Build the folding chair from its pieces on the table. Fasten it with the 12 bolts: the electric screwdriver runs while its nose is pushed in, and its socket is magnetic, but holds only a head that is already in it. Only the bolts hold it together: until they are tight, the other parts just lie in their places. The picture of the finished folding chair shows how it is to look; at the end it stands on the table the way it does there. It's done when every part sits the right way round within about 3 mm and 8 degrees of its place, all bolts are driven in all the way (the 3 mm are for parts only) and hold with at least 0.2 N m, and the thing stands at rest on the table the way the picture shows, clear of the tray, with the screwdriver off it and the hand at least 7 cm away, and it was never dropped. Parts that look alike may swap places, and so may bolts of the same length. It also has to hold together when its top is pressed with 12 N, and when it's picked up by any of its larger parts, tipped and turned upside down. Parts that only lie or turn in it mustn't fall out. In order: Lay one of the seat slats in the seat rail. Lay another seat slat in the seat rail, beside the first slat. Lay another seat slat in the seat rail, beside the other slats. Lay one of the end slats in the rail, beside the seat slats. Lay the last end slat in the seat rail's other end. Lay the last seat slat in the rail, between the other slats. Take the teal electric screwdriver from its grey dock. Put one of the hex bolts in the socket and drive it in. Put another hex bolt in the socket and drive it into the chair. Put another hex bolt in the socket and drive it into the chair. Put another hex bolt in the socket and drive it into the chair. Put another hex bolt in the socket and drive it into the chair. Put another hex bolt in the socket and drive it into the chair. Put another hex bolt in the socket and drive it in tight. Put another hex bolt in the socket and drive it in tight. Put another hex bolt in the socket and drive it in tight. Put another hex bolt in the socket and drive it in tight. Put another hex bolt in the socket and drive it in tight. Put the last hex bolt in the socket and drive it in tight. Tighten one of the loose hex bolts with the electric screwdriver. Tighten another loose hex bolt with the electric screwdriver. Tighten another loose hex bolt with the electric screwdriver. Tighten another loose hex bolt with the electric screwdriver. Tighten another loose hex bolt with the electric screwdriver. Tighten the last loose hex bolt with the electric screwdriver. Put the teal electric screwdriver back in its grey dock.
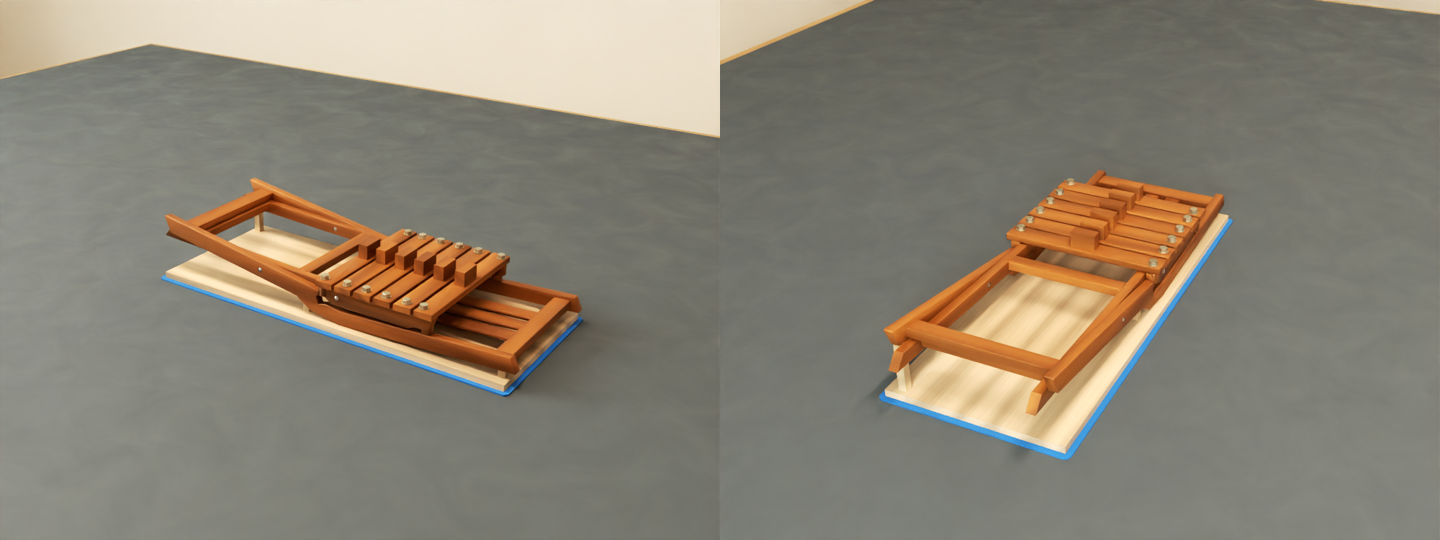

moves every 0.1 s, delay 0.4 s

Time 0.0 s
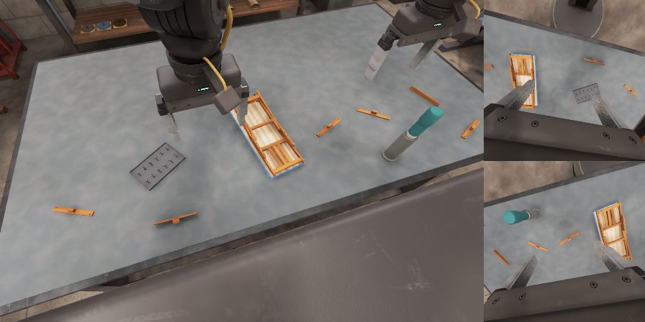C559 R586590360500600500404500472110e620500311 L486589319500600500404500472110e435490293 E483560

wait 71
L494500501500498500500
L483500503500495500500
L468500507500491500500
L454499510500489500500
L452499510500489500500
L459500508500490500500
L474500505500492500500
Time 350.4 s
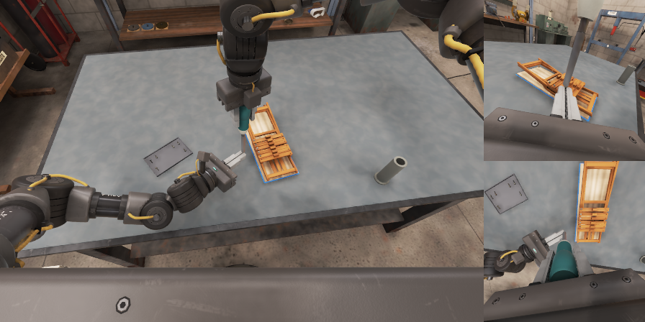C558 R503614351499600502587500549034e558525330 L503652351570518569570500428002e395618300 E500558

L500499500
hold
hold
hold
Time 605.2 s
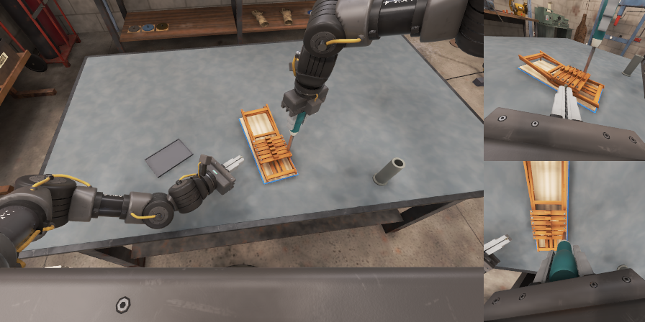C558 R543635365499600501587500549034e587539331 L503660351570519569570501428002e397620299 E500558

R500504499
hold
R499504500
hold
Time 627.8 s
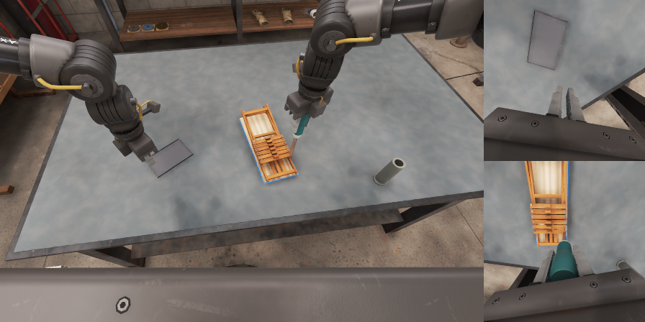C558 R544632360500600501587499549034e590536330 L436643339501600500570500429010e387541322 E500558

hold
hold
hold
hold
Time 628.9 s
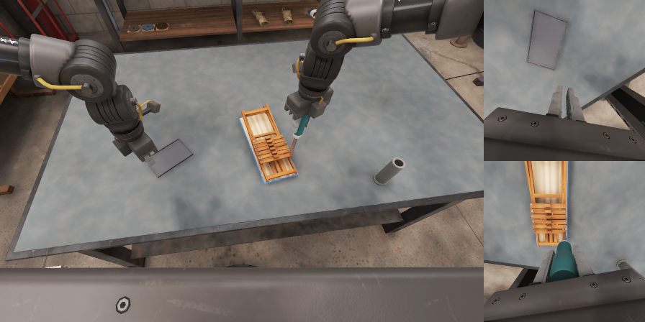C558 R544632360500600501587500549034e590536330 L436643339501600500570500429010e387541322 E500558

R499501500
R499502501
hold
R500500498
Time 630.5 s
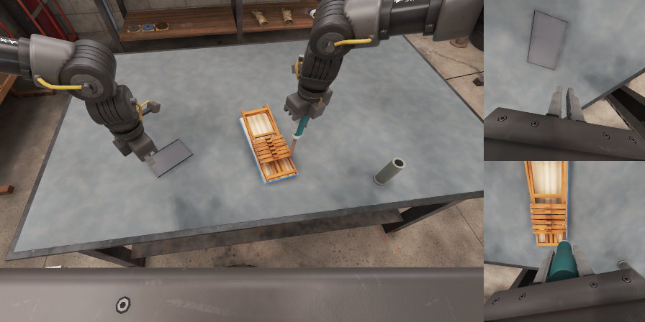C558 R544633360500600501587499549034e590537330 L436643339501600500570500429010e387541322 E500558

R500500500
hold
hold
hold
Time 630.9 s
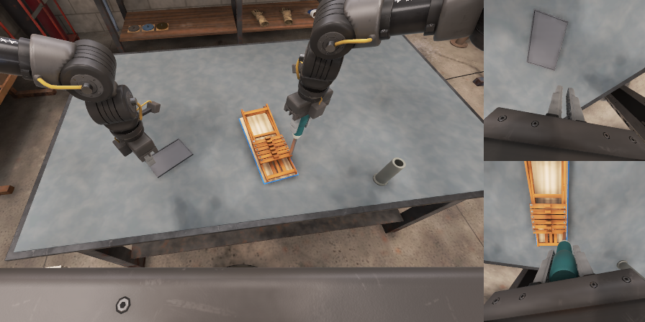C558 R544633360500600501587499549034e590537330 L436643339501600500570500429010e387541322 E500558

hold
hold
hold
hold
hold
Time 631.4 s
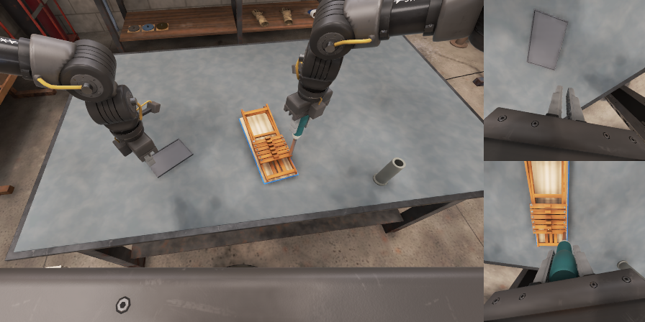C558 R544633361500600501587500549034e590537330 L436643340501600500570500429010e387541322 E500558

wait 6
R501501499
R501502499
R501504499
R500505499
R500506500
hold
hold
hold
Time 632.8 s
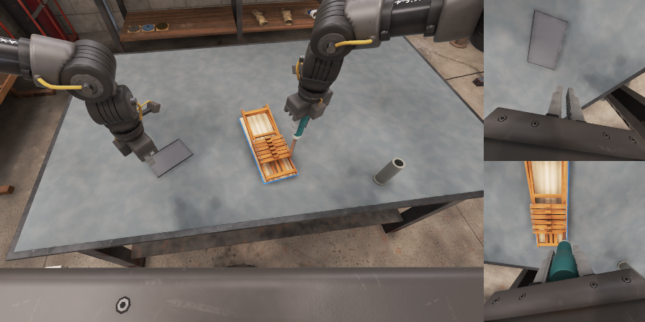C558 R544634361500600502587499549034e591537330 L436643340501600500570500429010e387541323 E500558

hold
R501504499
hold
hold
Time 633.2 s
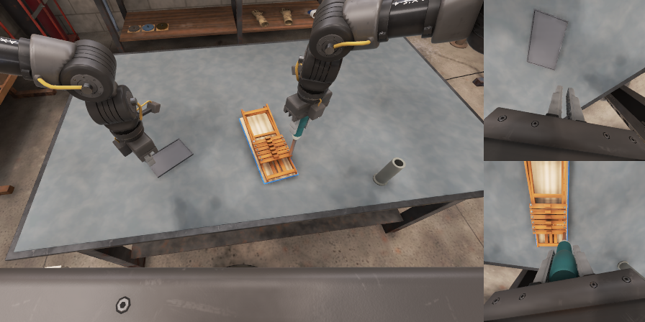C558 R544634361500600502587499549034e590538330 L436643340501600500570500429010e387541323 E500558

hold
R500503500
hold
R500504500
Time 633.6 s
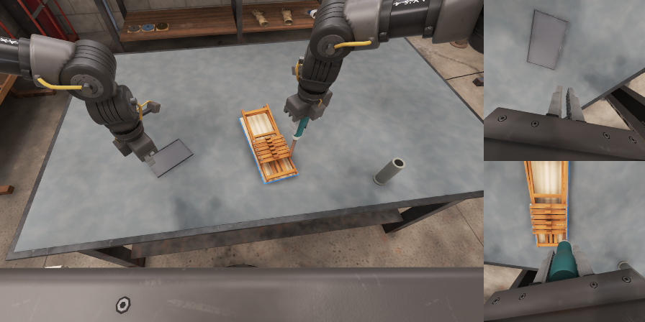C558 R544634361500600502587499549034e591538330 L436643340501600500570500429010e387541323 E500558

hold
R500505500
hold
hold
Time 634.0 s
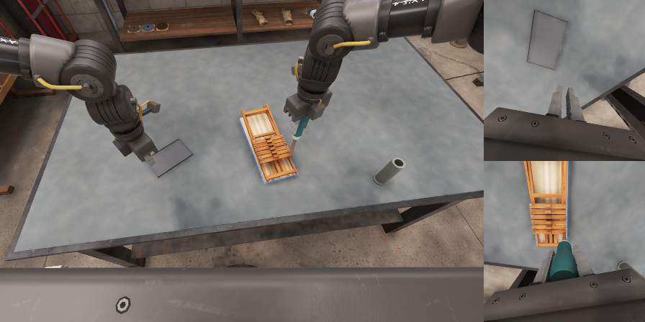C558 R544634361500600502587499549034e590538330 L436643340501600500570500429010e387541323 E500558

R501504500
hold
R501504499
hold
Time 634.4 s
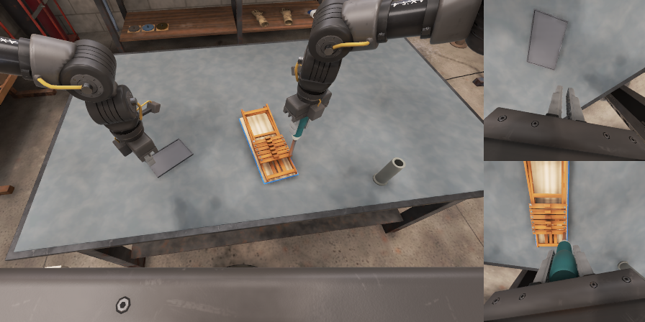C558 R544634361500600502587499549034e590538330 L436643340501600500570500429010e387541323 E500558

R500504499
hold
hold
hold
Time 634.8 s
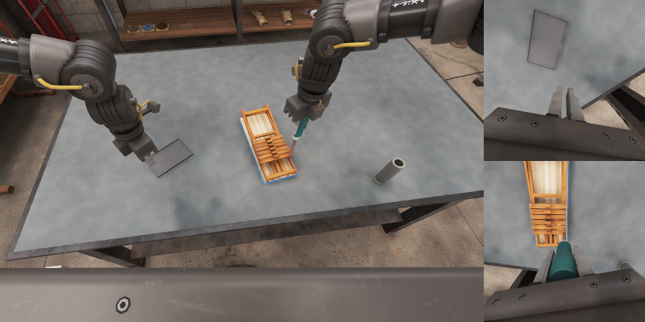C558 R544635361500600502587499549034e590538330 L436643340501600500570500429010e387541323 E500558

hold
R500504500
hold
hold
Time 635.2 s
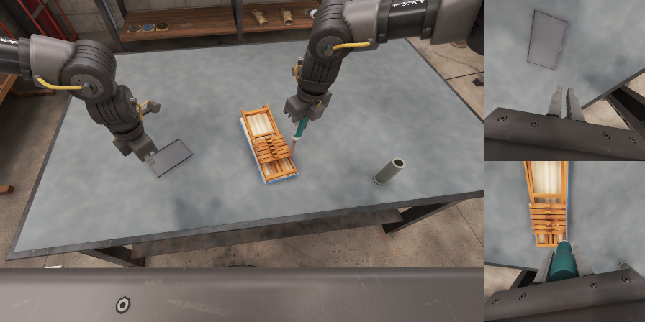C558 R544635361500600502587499549034e590538330 L436643340501600500570500429010e387541323 E500558

R501504500
R500504500
hold
R500504500
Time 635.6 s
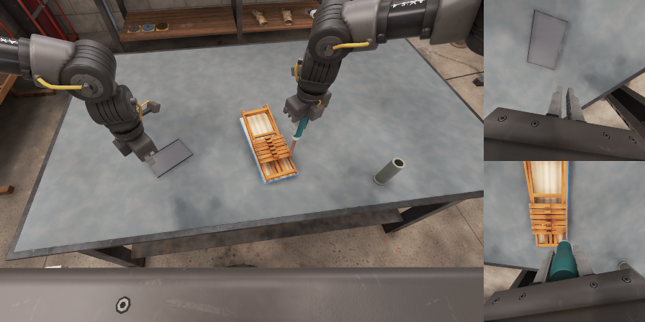C558 R544635361500600502587499549034e590538330 L436643340501600500570500429010e387541323 E500558

hold
hold
hold
hold
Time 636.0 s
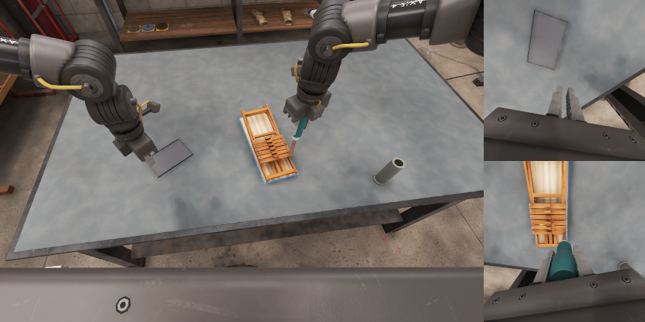C558 R544635361500600502587499549034e590538331 L436643340501600500570500429010e387541323 E500558

hold
hold
hold
hold
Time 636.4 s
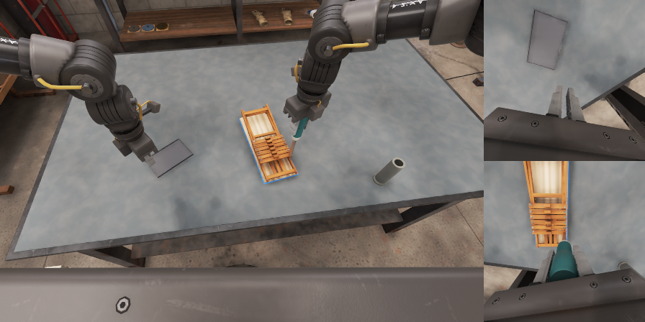C558 R544635361500600501587499549034e590538330 L436643340501600500570500429010e387541323 E500558

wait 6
R500501500
R500498500
R501499500
R501503500
R500505500
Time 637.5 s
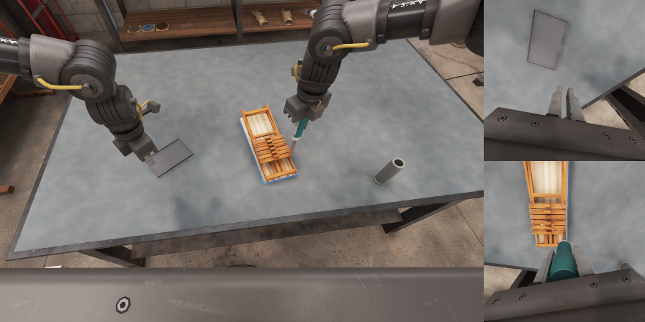C558 R544635361500600501587499549034e590538330 L436643340501600500570500429010e387541323 E500558

R499506500
hold
R500504500
R500501500500499501500
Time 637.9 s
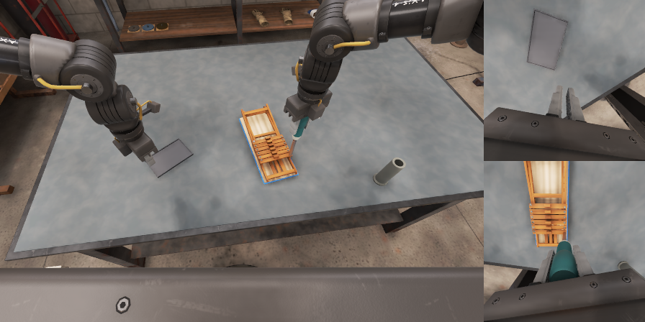C558 R544635361500600501587500549034e590538330 L436643340501600500570500429010e387541323 E500558

R501498499500496501500
R501496500
R500496500500498500500
R499495500
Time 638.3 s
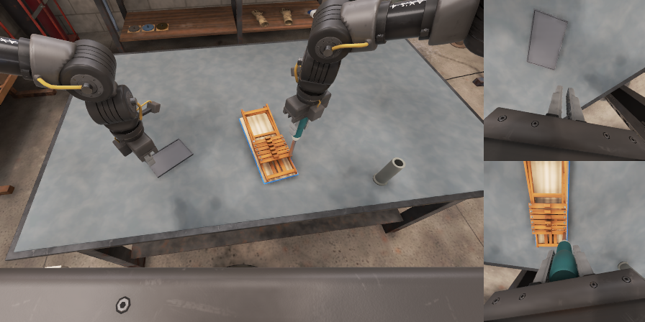C558 R544635361500600501587499549034e590538331 L436643340501600500570500429010e387541323 E500558

R499493500
hold
hold
hold
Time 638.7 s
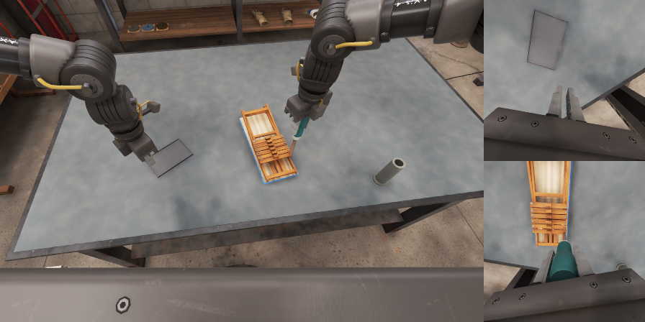C558 R544634360499600501585500553034e590537330 L436643339501600500570500429010e387541322 E500558

hold
R500499500
hold
hold
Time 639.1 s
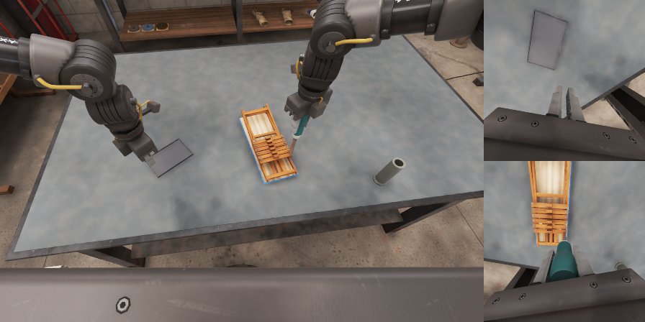C558 R544633361500600502585499553034e591537330 L436643340501600500570500429010e387541323 E500558

hold
hold
hold
hold
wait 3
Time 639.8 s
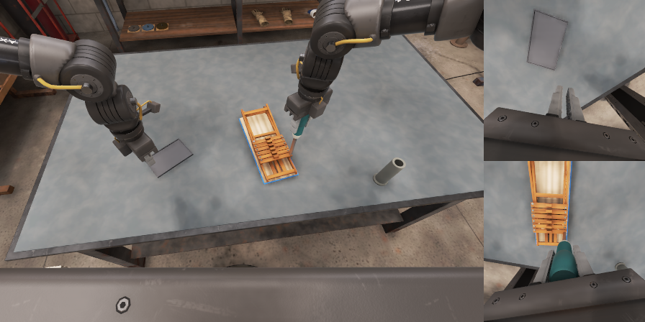C558 R544633360500600502585500553034e590537330 L436643339501600500570500429010e387541322 E500558

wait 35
R500496499
R499489499
R492483498
R478481495500501500500e484486501
R463485491
R451492487500501500500
R450500487499502500500
R459507489
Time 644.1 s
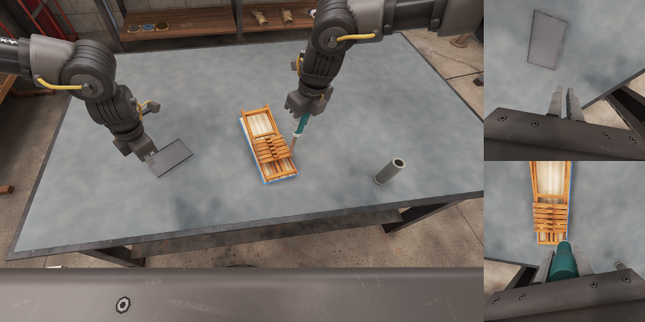C558 R542629360499600502585500552034e588533329 L436643339500600500570500429010e387541322 E500558

R473510493500502500500
R486512495
R494510498
R498509499500501501500
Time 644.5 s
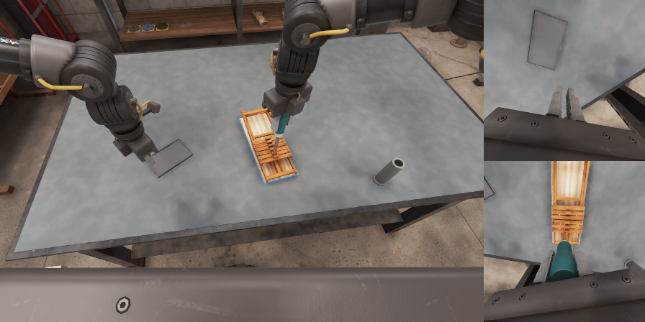C558 R525627356500600501586500551034e575534332 L436643340501600500570500429010e387541322 E500558

R499507500
hold
R500501500
R500500498
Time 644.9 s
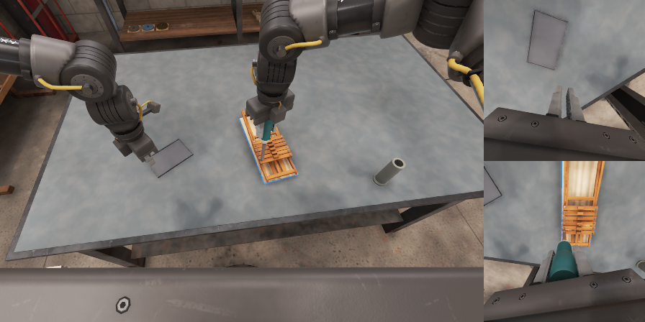C558 R519631355500600501587500549034e571537333 L436643339501600500570500429010e387541322 E500558

R501499498
R502499501
R501499503
R499500500
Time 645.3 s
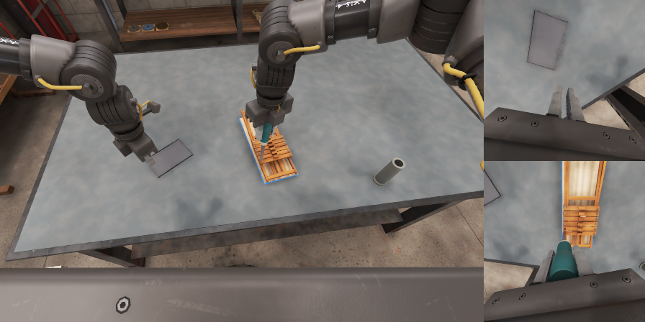C558 R519633355499600501587500549034e571538333 L436643339501600500570500429010e387541322 E500558

R498500498
R501500498
hold
R499500501
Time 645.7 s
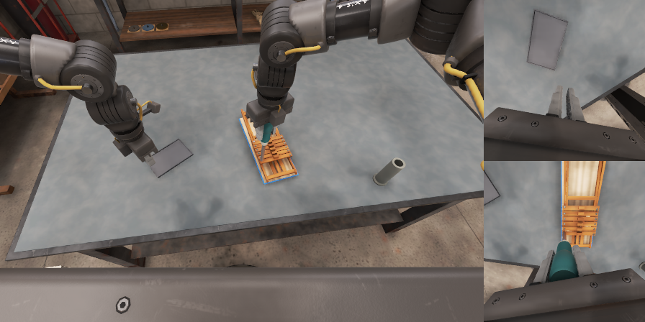C558 R519633355499600501587500549034e571538333 L436643340501600500570500429010e387541322 E500558

R497500501
R499501498
hold
R501500498
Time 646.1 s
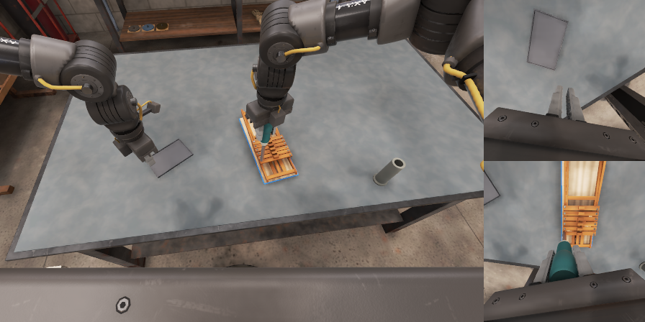C558 R519633355499600501587500549034e571539333 L436643340501600500570500429010e387541323 E500558

R500501500
hold
R499500500
hold
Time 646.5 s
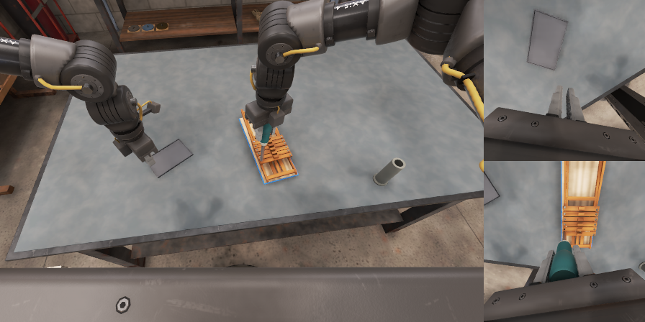C558 R519633354500600502587499549034e571539333 L436643339501600500570500429010e387541322 E500558

hold
hold
hold
hold
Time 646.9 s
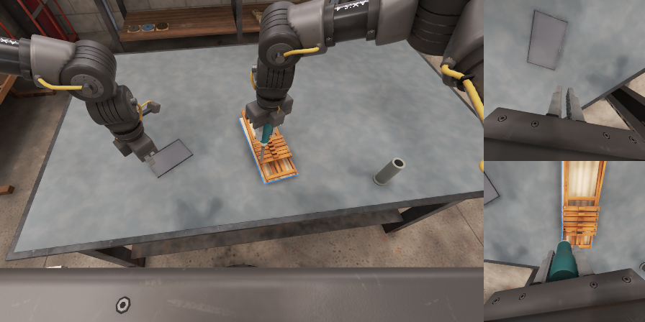C558 R519634355500600501587500549034e570539333 L436643339501600500570500429010e387541322 E500558

hold
hold
hold
hold
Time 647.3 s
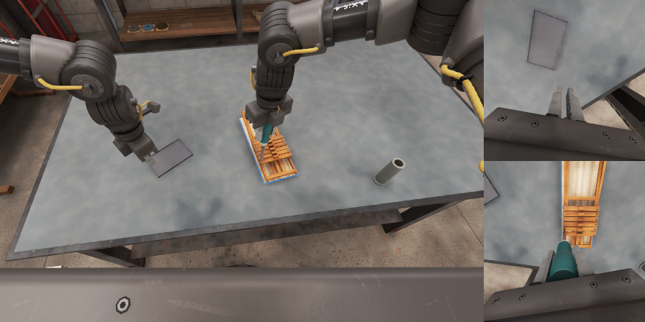C558 R519634355500600501587500549034e570539333 L436643339501600500570500429010e387541322 E500558

hold
hold
hold
hold
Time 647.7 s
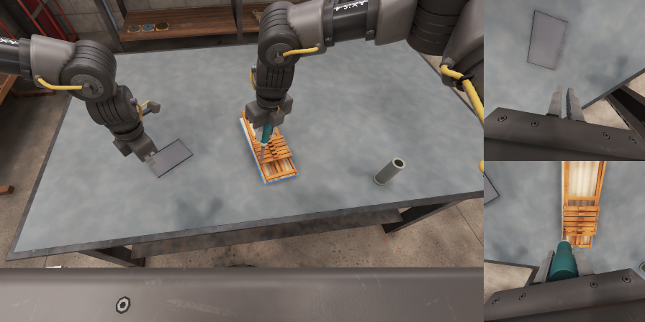C558 R519634355500600501587500549034e570539333 L436643339501600500570500429010e387541322 E500558

hold
R500500499
R500503499
R500505499
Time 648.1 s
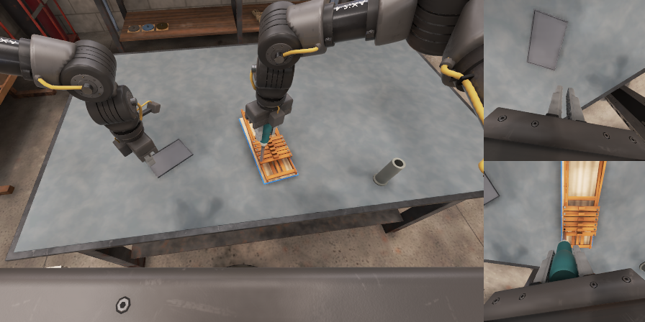C558 R519634355500600501587500549034e570539333 L436643339501600500570500429010e387541322 E500558

R500506499
hold
hold
hold
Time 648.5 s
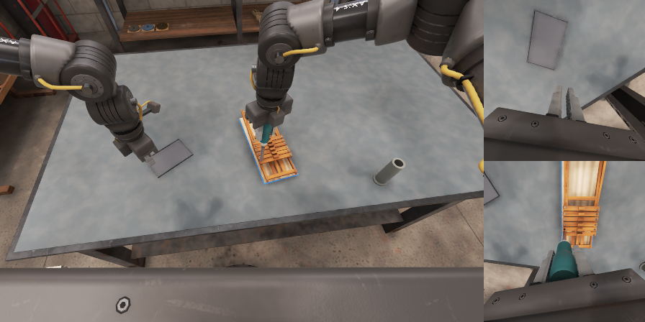C558 R519634355500600502587500549034e571539334 L436643340501600500570500429010e387541323 E500558

hold
R501503499
hold
hold
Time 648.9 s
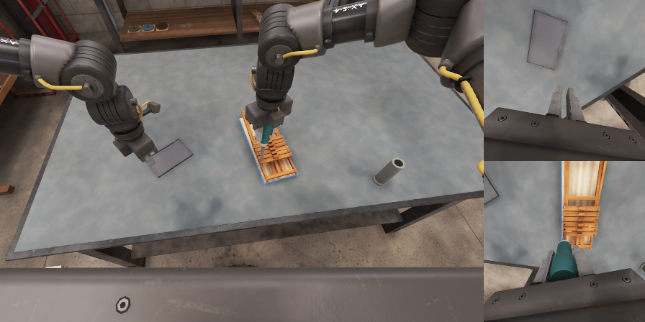C558 R519635355500600502587500549034e570540334 L436643340501600500570500429010e387541323 E500558

hold
R500504499
hold
hold
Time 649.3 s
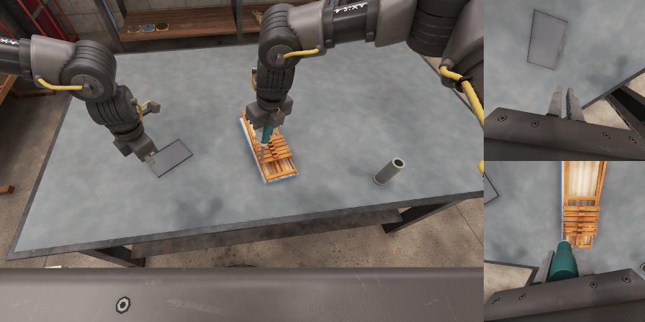C558 R519635355499600502587500549034e571540334 L436643340501600500570500429010e387541323 E500558

hold
R500504500
hold
R499504499
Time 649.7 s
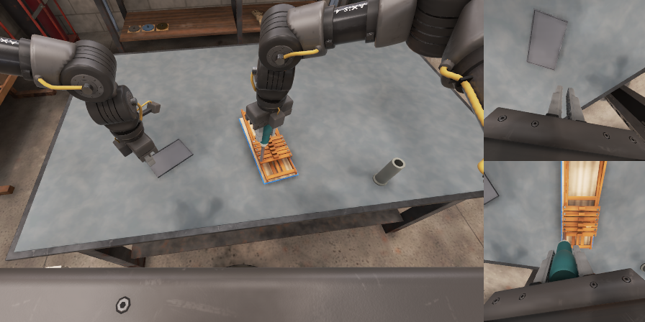C558 R519635355499600502587500549034e571540334 L436643340501600500570500429010e387541323 E500558

hold
hold
R500503500
hold
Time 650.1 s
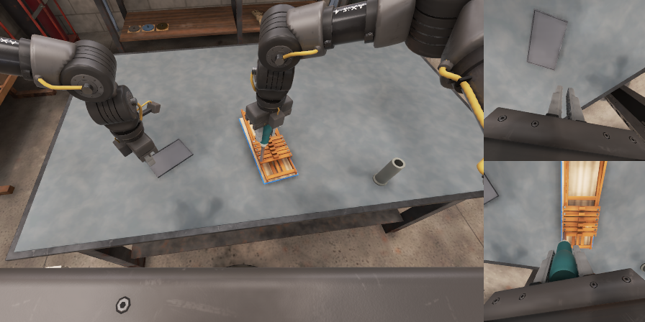C558 R519635355499600501587500549034e570540334 L436643340501600500570500429010e387541323 E500558

R500504500
hold
hold
hold
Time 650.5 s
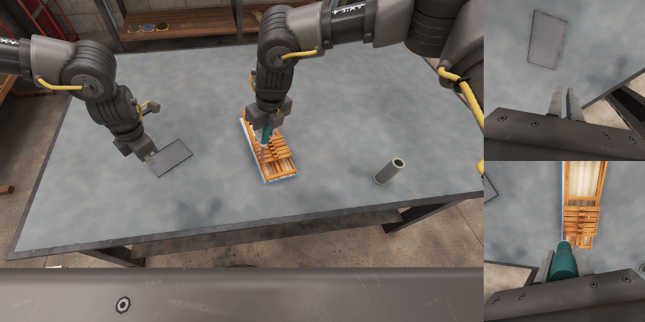C558 R519635355500600502587500549034e570540334 L436643340501600500570500429010e387541323 E500558

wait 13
R500503500
R500500500
R501498500
R500500499
R500504499
R500505500
R500505500
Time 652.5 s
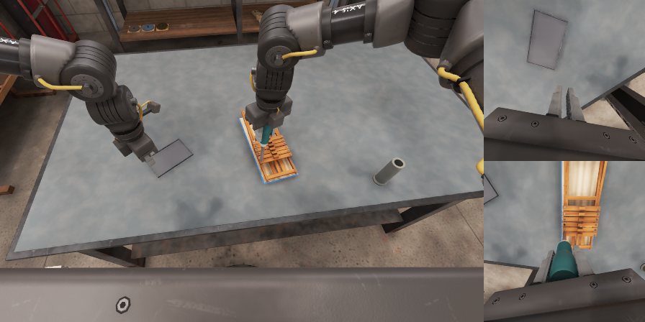C558 R519635355500600501587500549034e570540334 L436643340501600500570500429010e387541323 E500558

hold
R500503500500500500500
R500501500500498500500e498497499
R500498500500496500500 Le502497501
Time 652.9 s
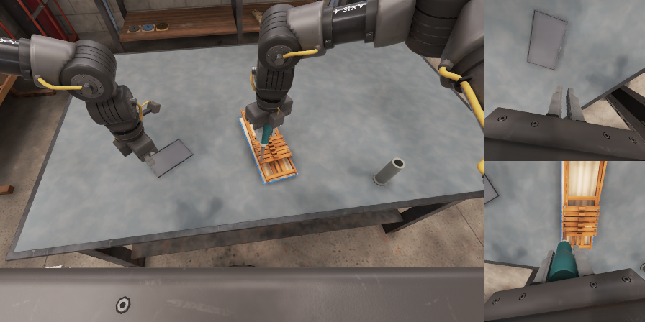C558 R519635355499600501587500549034e571540334 L436643340501600500570500429010e387541323 E500558

R500496500500496500500
R500495500
R500495500
R500493500
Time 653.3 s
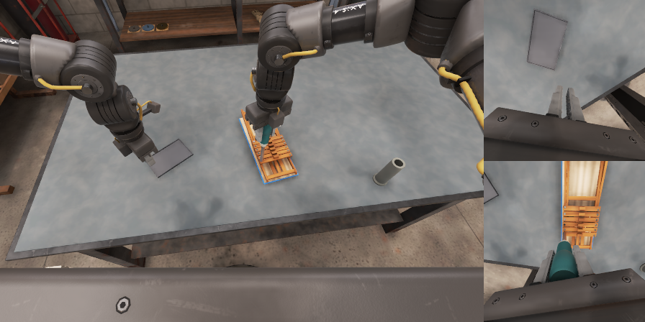C558 R519634355499600501586500551034e570538334 L436642340501600500570500429010e387540323 E500558

R500494500
hold
hold
hold
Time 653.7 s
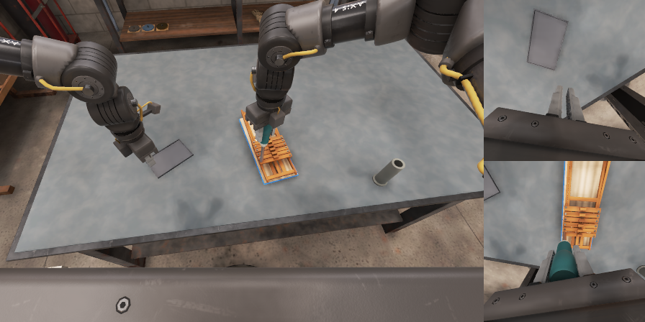C558 R518634355499600501585500553034e570538333 L436644339501600500570500429010e387541322 E500558

hold
R500499499
hold
hold
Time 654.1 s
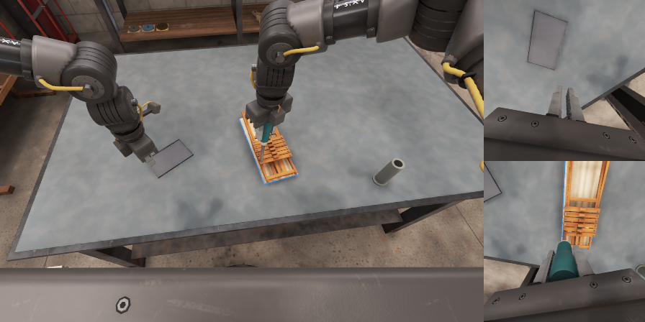C558 R519633355499600501585500553034e570537333 L436644339501600500570500429010e387541323 E500558

hold
hold
hold
hold
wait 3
